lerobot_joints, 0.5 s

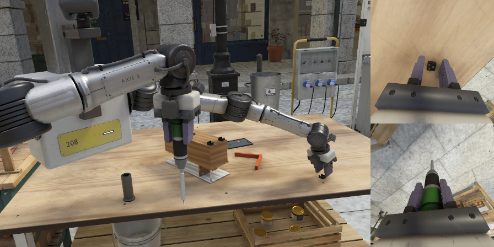R joints 105 9 -83 90 105 -100 -34, 468 53 384, 0 -1 -100, 88 47 0, 33. L joints 61 63 -80 38 79 -60 59, 485 775 33, 6 30 -95, 98 -19 0, 32. Torso joints 298. Base. Camera 997 -369 629, -73 61 -30, 66 75 -6
{"right_j1.pos": 104.9, "right_j2.pos": 8.8, "right_j3.pos": -82.8, "right_j4.pos": 90.1, "right_j5.pos": 105.1, "right_j6.pos": -99.6, "right_j7.pos": -34.5, "right_grip.pos": 35, "left_j1.pos": 61.4, "left_j2.pos": 63.1, "left_j3.pos": -80.3, "left_j4.pos": 37.6, "left_j5.pos": 78.8, "left_j6.pos": -60.0, "left_j7.pos": 58.9, "left_grip.pos": 34, "t1.pos": 298.4, "forward.pos": 0.0, "left.pos": 0.0, "turn_left.pos": 0.0}

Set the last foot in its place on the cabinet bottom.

{"right_j1.pos": 105.0, "right_j2.pos": 8.8, "right_j3.pos": -82.8, "right_j4.pos": 90.1, "right_j5.pos": 105.1, "right_j6.pos": -99.6, "right_j7.pos": -34.5, "right_grip.pos": 1, "left_j1.pos": 60.1, "left_j2.pos": 61.1, "left_j3.pos": -79.7, "left_j4.pos": 34.2, "left_j5.pos": 79.4, "left_j6.pos": -58.7, "left_j7.pos": 57.6, "left_grip.pos": 34, "t1.pos": 298.5, "forward.pos": 0.1, "left.pos": 0.0, "turn_left.pos": 0.0}
